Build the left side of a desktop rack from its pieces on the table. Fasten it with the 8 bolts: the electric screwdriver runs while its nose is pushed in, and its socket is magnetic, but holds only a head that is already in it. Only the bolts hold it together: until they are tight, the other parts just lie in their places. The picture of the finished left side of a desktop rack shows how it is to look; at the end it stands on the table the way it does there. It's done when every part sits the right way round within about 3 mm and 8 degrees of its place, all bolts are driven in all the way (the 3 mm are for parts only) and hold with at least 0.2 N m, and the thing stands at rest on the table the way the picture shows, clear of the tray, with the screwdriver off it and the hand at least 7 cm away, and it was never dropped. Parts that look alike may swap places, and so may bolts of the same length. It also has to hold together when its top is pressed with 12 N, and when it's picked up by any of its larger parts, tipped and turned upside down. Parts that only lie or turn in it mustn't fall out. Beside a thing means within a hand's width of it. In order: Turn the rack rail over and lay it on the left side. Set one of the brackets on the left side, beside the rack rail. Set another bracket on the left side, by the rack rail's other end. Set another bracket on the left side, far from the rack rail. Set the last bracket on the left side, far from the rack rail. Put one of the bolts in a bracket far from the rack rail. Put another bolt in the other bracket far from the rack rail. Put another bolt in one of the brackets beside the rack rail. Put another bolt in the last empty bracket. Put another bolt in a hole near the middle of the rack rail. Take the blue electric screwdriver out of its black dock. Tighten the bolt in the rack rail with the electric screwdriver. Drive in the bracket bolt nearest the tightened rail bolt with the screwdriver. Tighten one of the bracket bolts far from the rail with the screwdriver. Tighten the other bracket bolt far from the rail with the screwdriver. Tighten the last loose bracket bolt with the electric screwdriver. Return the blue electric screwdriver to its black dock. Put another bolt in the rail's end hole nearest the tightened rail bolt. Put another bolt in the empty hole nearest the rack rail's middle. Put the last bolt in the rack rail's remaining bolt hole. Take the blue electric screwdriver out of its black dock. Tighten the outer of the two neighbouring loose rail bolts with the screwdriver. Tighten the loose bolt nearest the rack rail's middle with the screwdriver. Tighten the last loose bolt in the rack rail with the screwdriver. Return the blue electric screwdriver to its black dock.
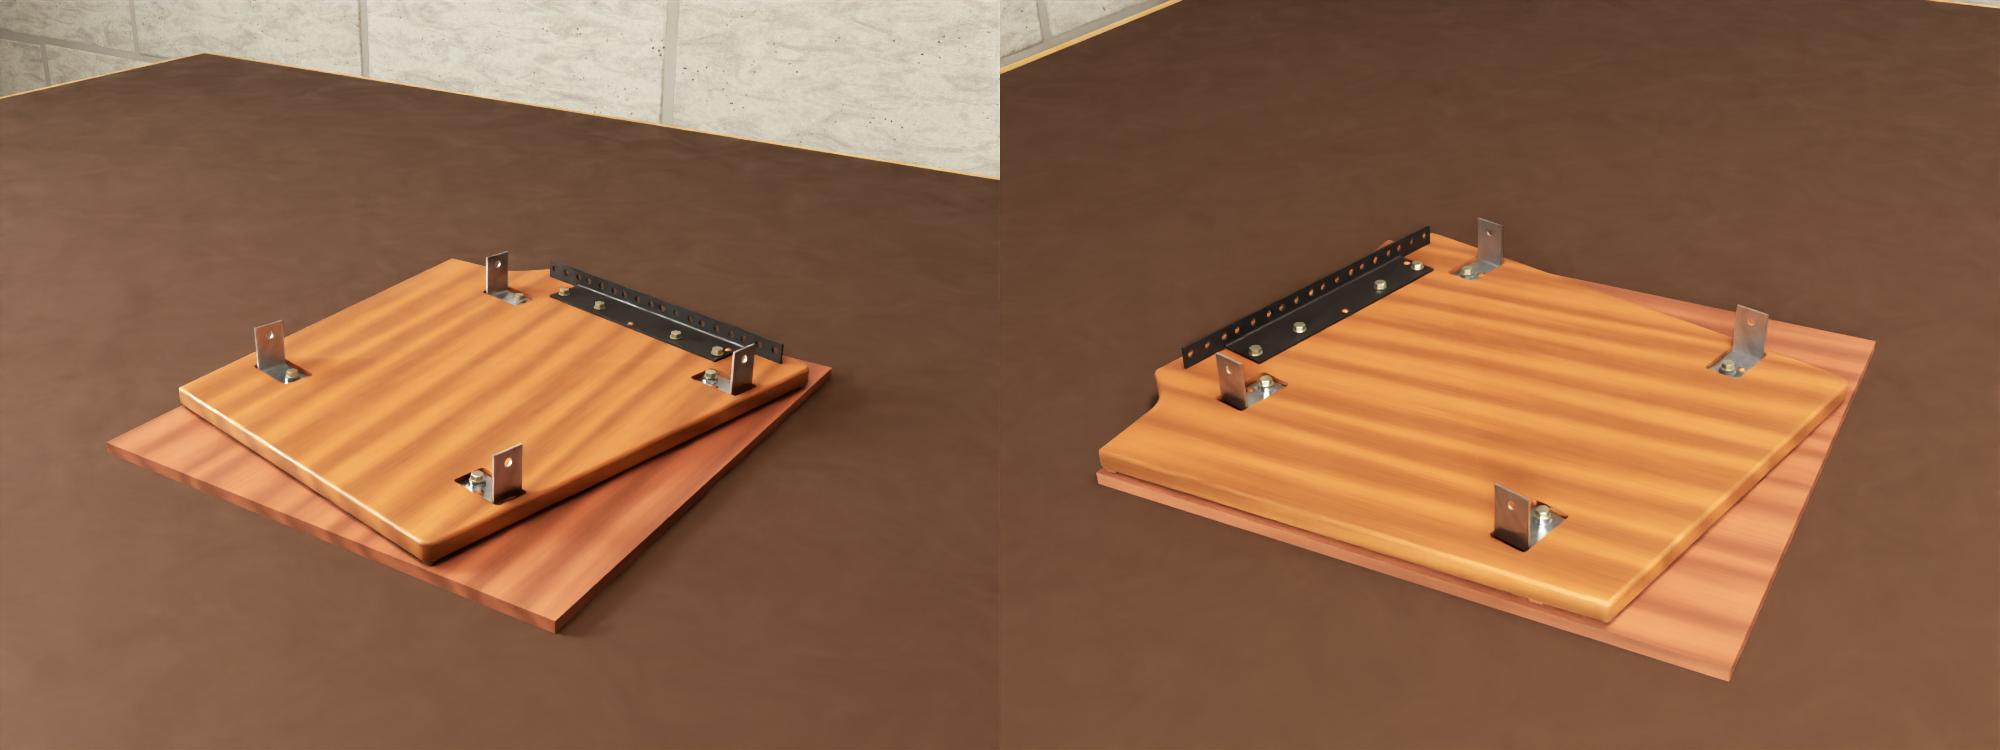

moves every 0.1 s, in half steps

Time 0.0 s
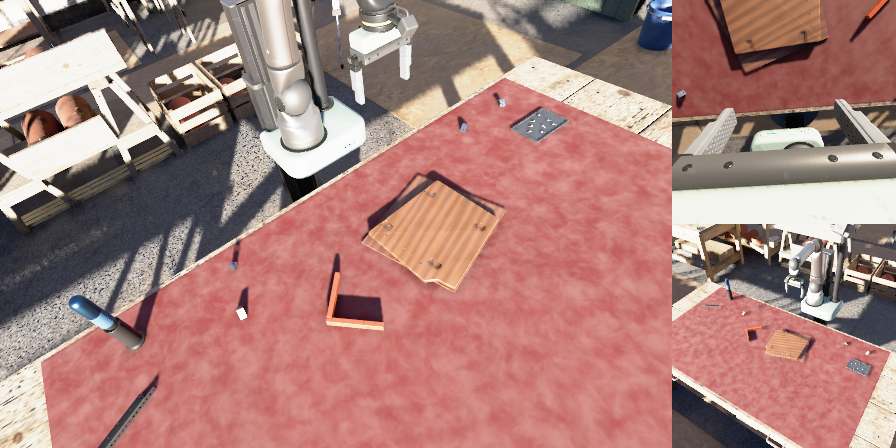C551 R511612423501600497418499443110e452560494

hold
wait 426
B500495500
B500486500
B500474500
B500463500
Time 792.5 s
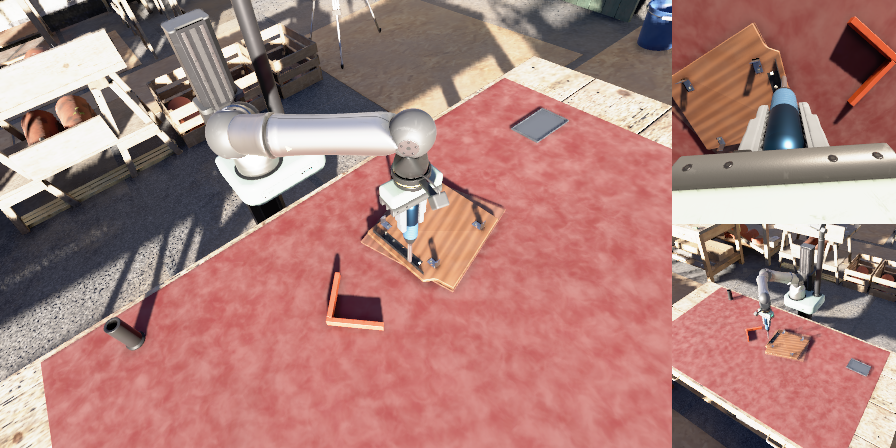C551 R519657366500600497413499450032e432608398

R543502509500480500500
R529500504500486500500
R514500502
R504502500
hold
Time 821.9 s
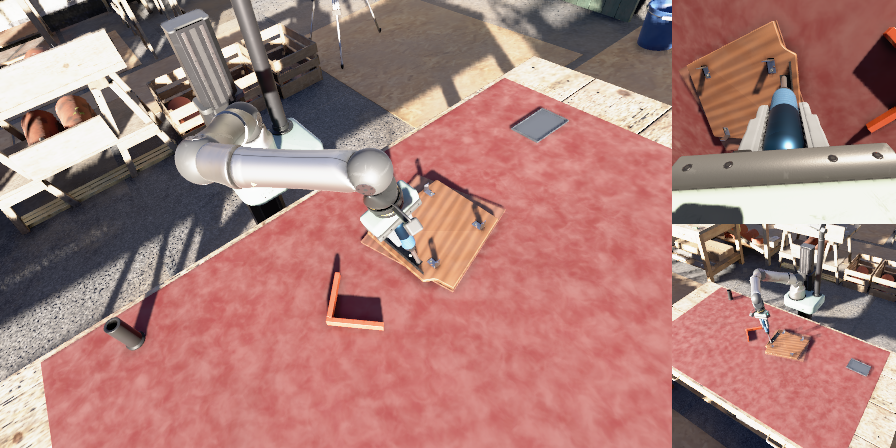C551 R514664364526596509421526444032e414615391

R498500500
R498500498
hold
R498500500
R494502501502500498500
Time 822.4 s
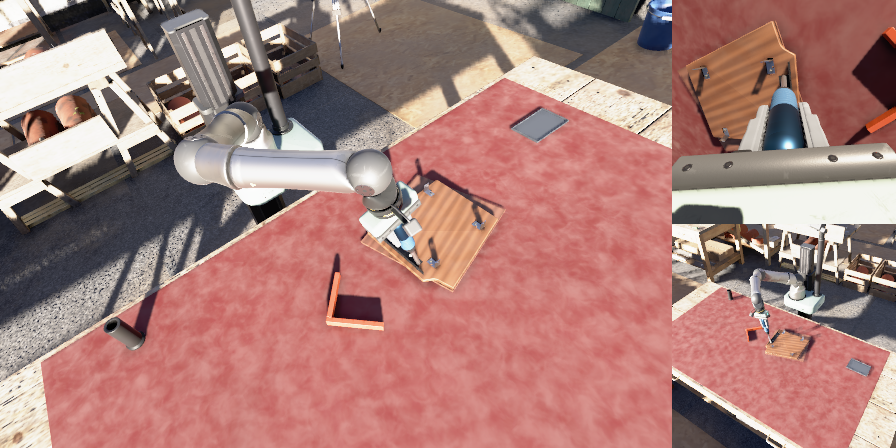C551 R514664364526596508421526444032e414615391

R488504498505500493500
R485506492509500489500
R485508490506500487500
R487506494505500489500
R485508494505500489500
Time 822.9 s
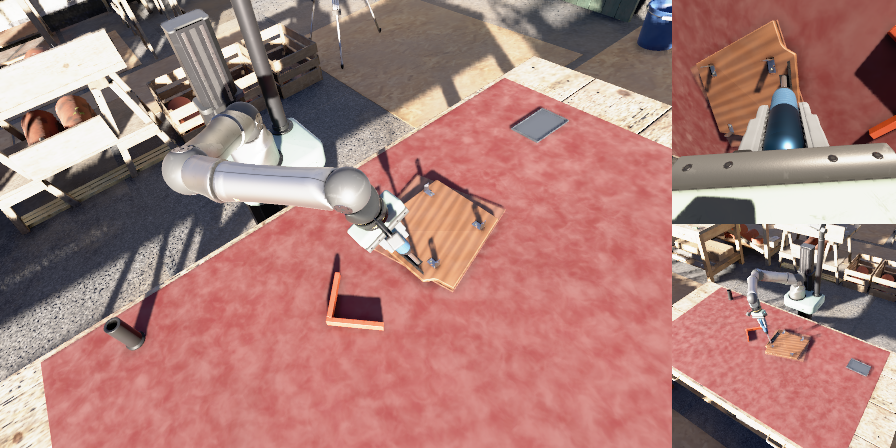C551 R510666362537592514425538446032e405620389

R485508494504500487500
R485508494507500489500e471528492
R487506494505500491500
R491504495503500494500
R494502497501500496500
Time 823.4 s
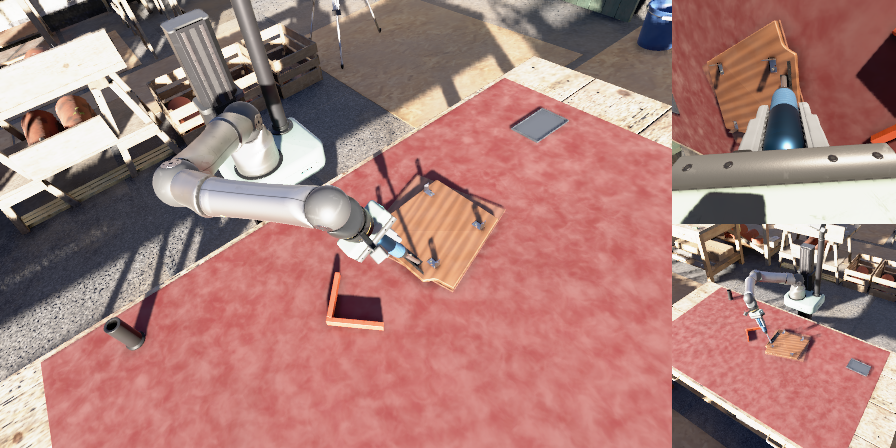C551 R507667361546587519429549448032e398626387

R496502499502500498500
R496500499
R498500500500500500500
R504496503499500504500
R513488506494500513500
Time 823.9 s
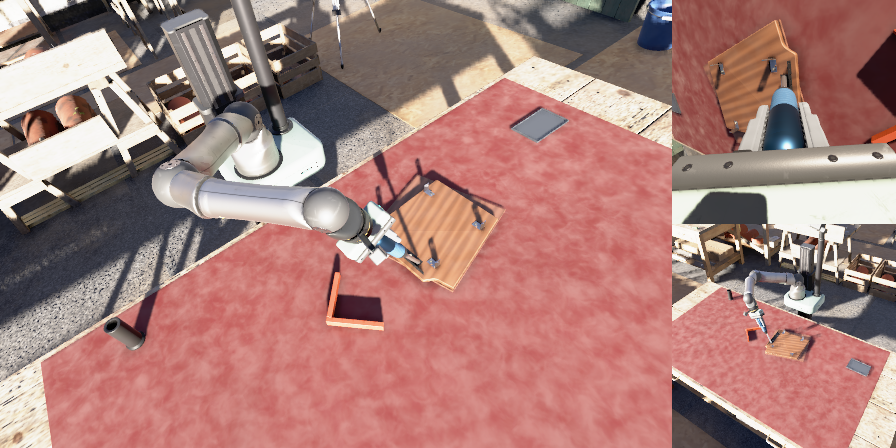C551 R508667361545587519429548448032e397626387

R521482509490500519500
R524482511489500522500
R524484511491500521500
R524486511490500519500e556474511
R526490511488500520500
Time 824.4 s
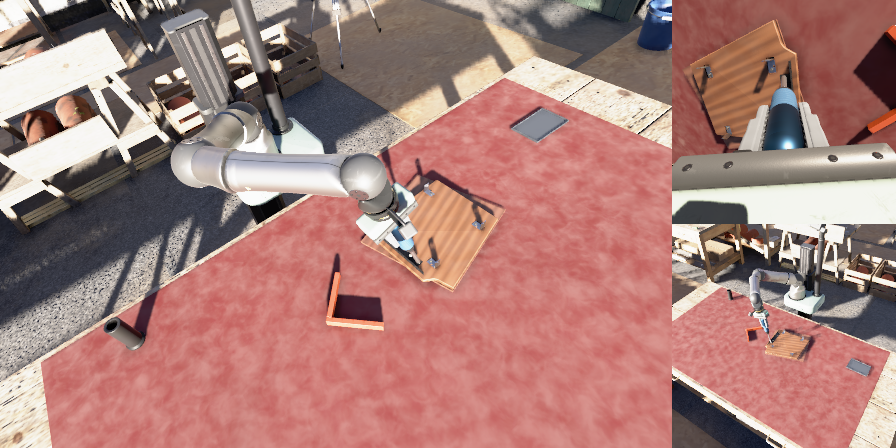C551 R514664364527596510421528445032e411616390

R528492515489500522500
R528492515491500521500
R528494513490500519500
R526494513490500519500
R526494513489500522500
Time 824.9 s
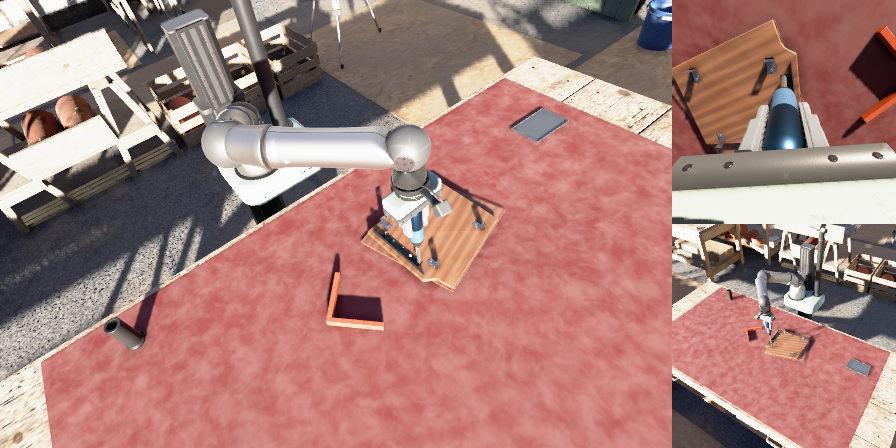C551 R521662368507600500418506443032e429611395

R522498511490500517500
R513500506495500509500
R502500502
R500502500
hold
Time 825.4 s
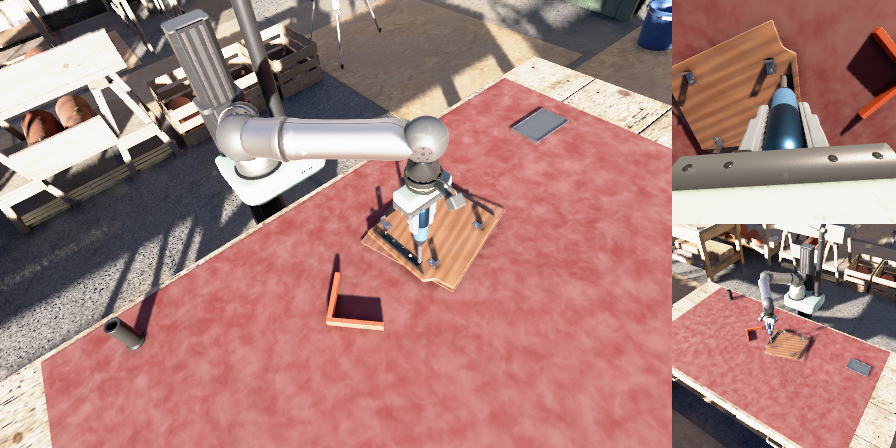C551 R524663369501600497418499443032e436610398

hold
hold
hold
hold
hold
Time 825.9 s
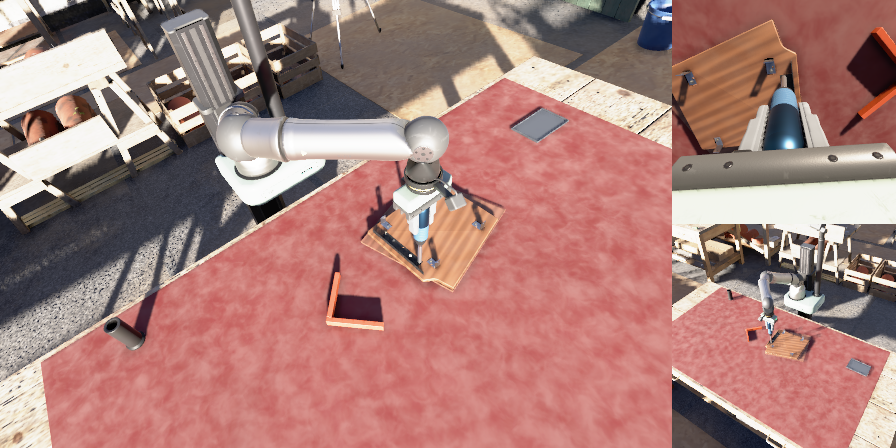C551 R524663369501600497418499443032e436610398

hold
hold
hold
hold
hold
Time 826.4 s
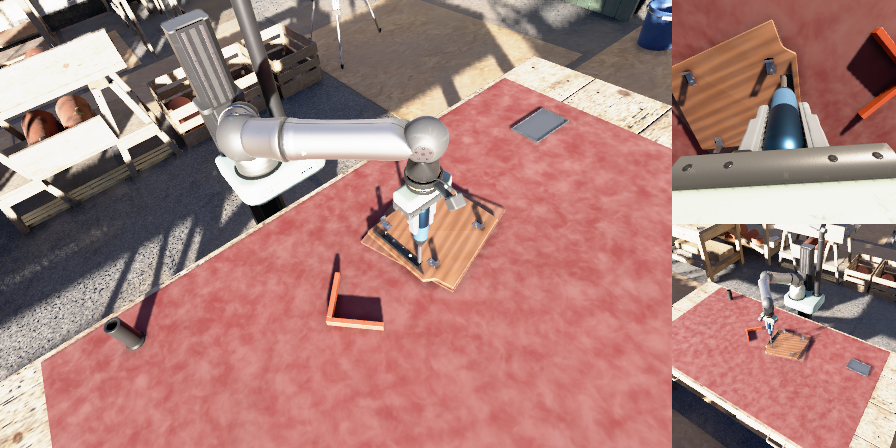C551 R524663369501600497418499443032e436610398

hold
hold
hold
hold
hold
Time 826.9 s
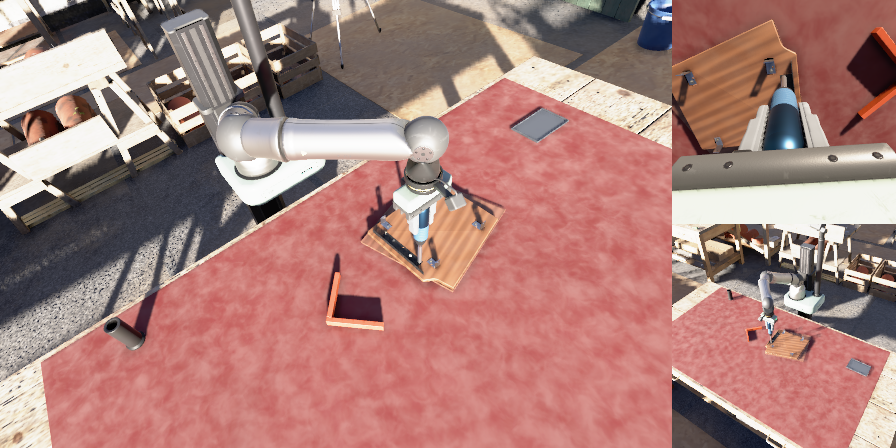C551 R524663369501600497418499443032e436610398

hold
hold
hold
hold
hold
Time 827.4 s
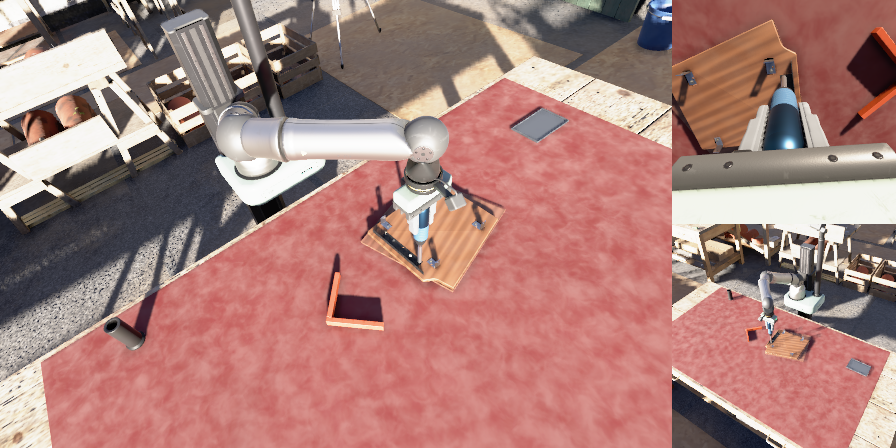C551 R524663369501600497418499443032e436610398

hold
hold
hold
hold
hold
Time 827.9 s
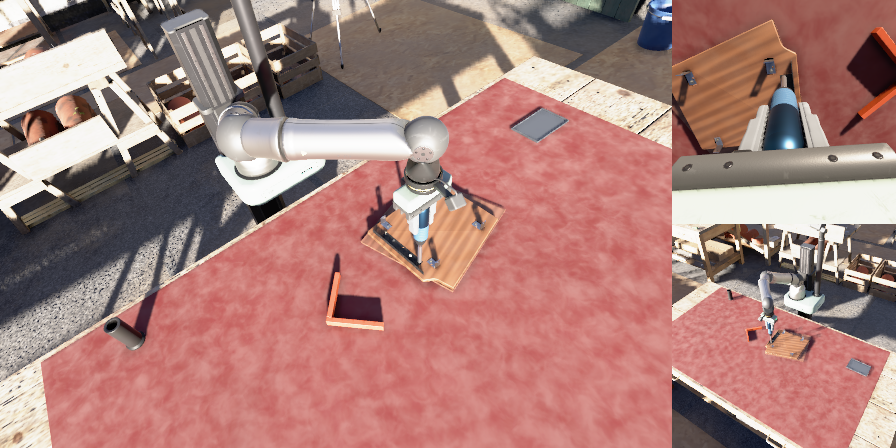C551 R524663369501600497418499443032e436610398

hold
hold
hold
hold
hold
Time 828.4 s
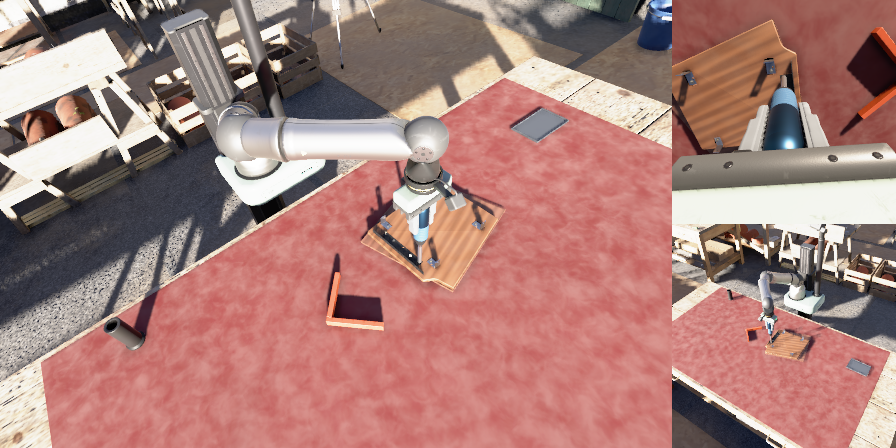C551 R524663369501600497418499443032e436610398

hold
hold
hold
hold
hold
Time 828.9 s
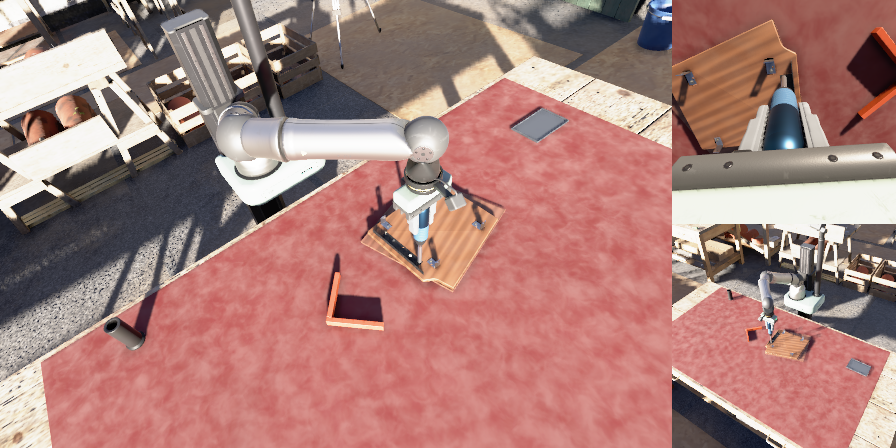C551 R524663369501600497418499443032e436610398

hold
hold
hold
hold
hold
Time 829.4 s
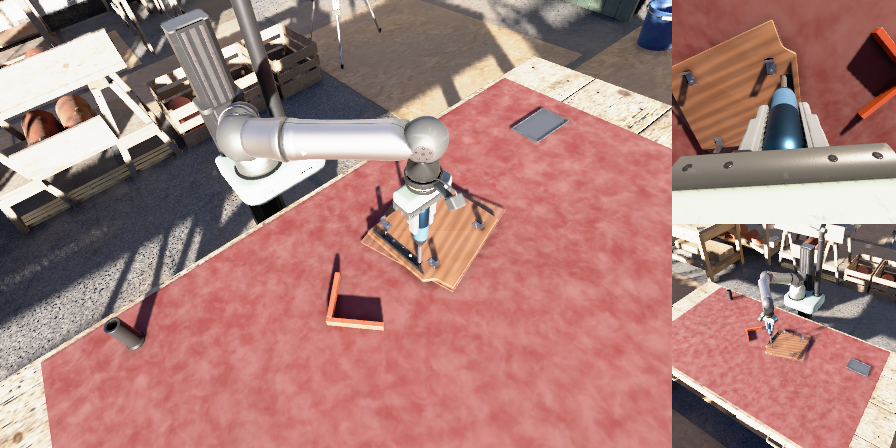C551 R524663369501600497418499443032e436610398

hold
hold
hold
hold
hold
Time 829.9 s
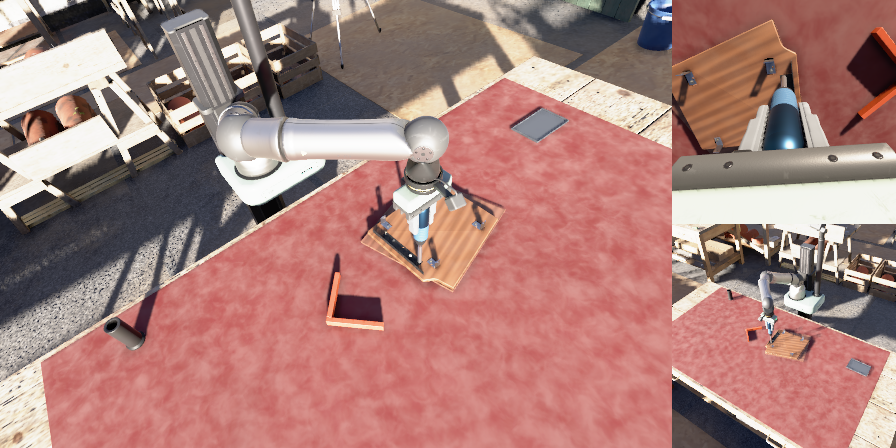C551 R524663369501600497418499443032e436610398

hold
hold
hold
hold
hold
